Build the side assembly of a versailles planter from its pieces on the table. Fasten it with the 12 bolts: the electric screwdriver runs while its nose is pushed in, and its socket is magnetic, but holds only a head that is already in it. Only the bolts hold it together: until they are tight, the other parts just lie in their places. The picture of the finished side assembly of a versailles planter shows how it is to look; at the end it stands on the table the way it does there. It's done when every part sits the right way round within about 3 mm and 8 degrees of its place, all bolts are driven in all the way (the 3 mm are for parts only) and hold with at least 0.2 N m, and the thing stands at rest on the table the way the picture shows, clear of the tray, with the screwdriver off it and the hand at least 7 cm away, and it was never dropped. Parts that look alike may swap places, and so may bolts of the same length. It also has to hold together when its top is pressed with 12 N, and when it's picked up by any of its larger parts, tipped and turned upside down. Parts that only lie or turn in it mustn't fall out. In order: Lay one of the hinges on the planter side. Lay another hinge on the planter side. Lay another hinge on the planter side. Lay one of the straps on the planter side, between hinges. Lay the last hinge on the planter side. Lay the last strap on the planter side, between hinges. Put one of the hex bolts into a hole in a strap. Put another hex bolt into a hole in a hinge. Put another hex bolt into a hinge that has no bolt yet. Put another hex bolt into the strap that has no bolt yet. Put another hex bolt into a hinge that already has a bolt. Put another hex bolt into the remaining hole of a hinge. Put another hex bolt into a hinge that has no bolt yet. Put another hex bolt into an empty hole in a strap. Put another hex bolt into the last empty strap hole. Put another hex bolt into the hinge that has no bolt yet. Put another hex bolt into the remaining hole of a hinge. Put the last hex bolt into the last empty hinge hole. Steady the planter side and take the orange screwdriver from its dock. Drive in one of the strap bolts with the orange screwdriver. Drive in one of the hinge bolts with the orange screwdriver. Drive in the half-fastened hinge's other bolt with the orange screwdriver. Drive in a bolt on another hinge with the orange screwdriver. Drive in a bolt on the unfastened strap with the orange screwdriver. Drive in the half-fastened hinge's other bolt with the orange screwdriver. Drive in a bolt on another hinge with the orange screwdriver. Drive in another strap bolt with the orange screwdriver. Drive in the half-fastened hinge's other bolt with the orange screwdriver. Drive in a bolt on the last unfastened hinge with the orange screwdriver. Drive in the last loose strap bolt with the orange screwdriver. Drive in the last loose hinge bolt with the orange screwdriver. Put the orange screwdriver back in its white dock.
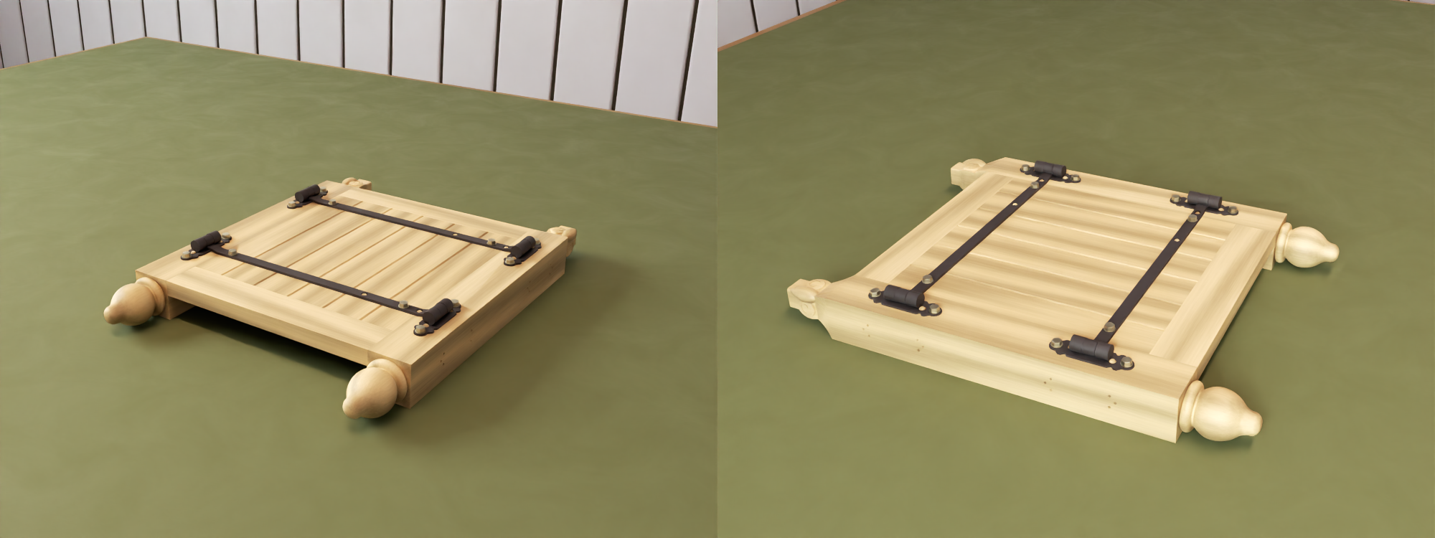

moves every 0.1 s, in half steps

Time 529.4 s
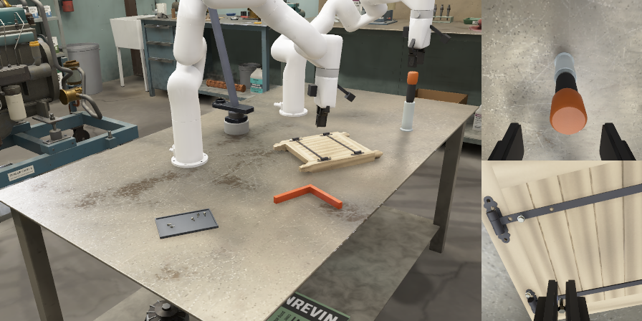C523 R570622620491599494517495402006e482511602 L662583665500600500437500423062e613539757

R560518577500474498500
R552520571500476498500
R541518553500482498500
R531514537500488498500
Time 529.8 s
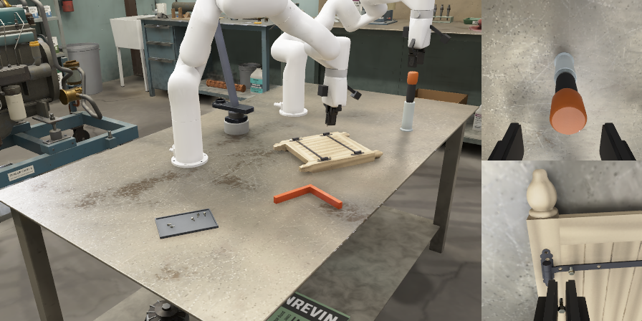C523 R579626632492599492532495405006e494518605 L662583665500600500437500423062e613539757

R521512526502492500500
R514512520502494500500
R506514510
R504510506500498498500
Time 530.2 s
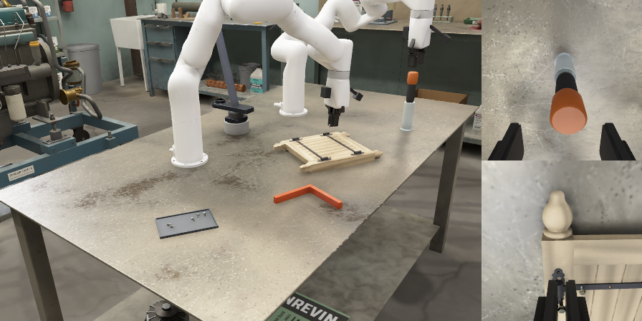C523 R583629636492599493536496407006e498520606 L662583665500600500437500423062e613539757

hold
hold
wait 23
R500502500
R504506502
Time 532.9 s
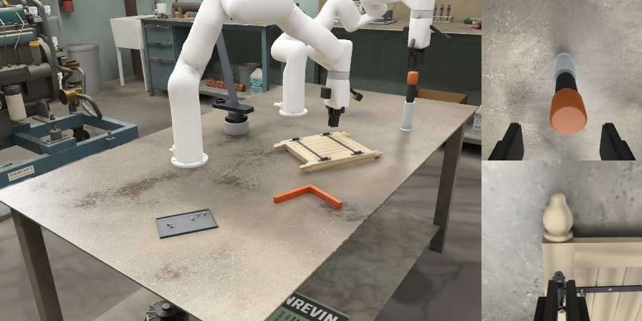C523 R583629637493600493536496407006e498520606 L662583665500600500437500423062e613539757

R504508504498500502500
R504510504
R504510504
R504512500
